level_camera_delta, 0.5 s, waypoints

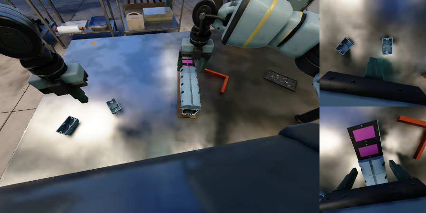R 140 330 406, 0 100 1, 100 0 -9, 92. L -267 305 216, 0 100 0, 96 0 28, 0. Base. Camera 1200, 0 85 52, 100 0 0

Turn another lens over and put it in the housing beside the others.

R526462467499500500460 L547558540500460499566 B500500500
